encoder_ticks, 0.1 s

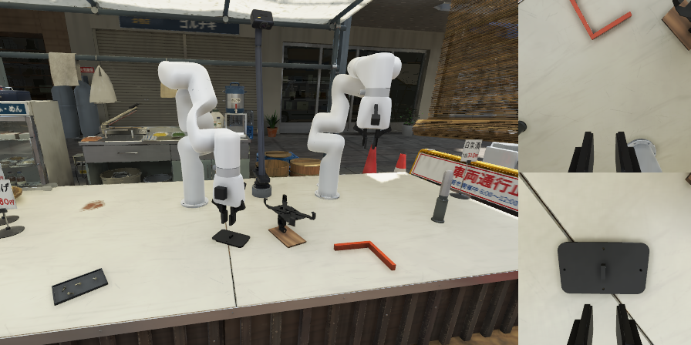R joints 44 -4 -24 145 -4 39 -122, 418 -197 97, 0 -1 -100, 57 82 -1, 21. L joints 39 -30 -25 124 -13 84 -12, 400 300 340, 0 -1 -100, -50 -87 0, 20. Camera 1206 -245 491, -94 18 -29, 18 98 2
2552,2002,1775,3699,2008,2492,662,21,2490,1701,1759,3456,1905,3006,1912,20

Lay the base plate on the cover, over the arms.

2550,2003,1774,3706,2006,2482,666,21,2490,1702,1759,3456,1905,3006,1912,20
